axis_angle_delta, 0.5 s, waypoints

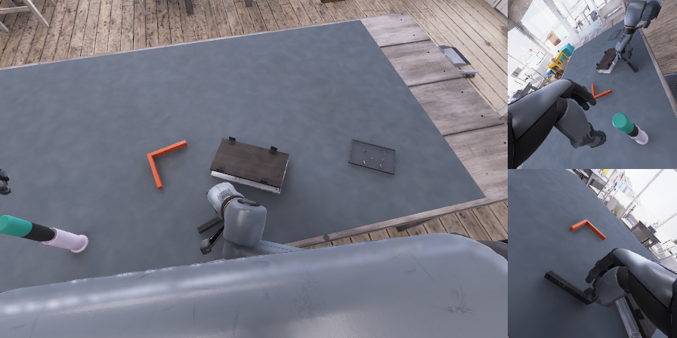R 319 53 61, 0 1 -100, 91 41 1, 10, tips 17 34 124, 25 60 124, 6 60 124, -13 40 66. L 325 475 280, 0 0 -100, -58 82 0, 55, tips 17 -11 123, 27 -82 125, 6 -83 124, -16 -83 121. Base. Camera 113 -8 690, 45 -6 -89, -13 -99 0

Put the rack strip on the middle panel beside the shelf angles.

right position: -2.4 2.3 -1.2; rotation: -0.97 0.23 0.09 0.6; gripper: 1.0; thumb: 0.0 0.1 -0.1; index: 0.0 -0.1 0.0; middle: 0.0 0.0 0.0; ring: 0.0 0.0 0.0
left position: 0.0 0.0 0.0; rotation: -0.17 -0.94 0.30 0.1; gripper: 5.6; thumb: 0.0 0.0 0.0; index: 0.0 -0.1 0.0; middle: 0.0 -0.1 0.0; ring: 0.0 0.0 0.0
base: 0.0 0.0 0.0
